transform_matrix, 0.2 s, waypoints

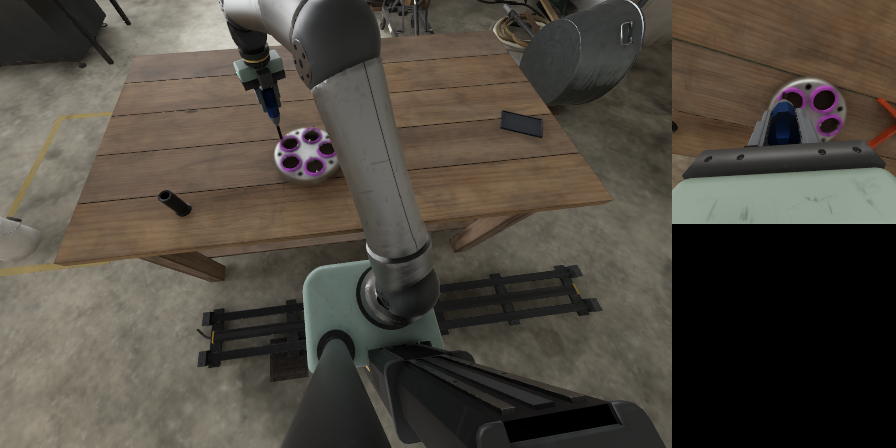R 594 254 174, 0 -1 -100, 35 -94 1, 33. Base. Camera -9 142 630, 40 -5 -91, -13 -99 0
matrix: 0.938 0.345 0.000 0.594 0.345 -0.938 -0.007 0.254 -0.002 0.007 -1.000 0.174; gripper: 0.033
base: 0.000 0.000 0.000

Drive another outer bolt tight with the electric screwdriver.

matrix: 0.939 0.345 -0.002 0.594 0.345 -0.939 -0.007 0.254 -0.005 0.006 -1.000 0.167; gripper: 0.023
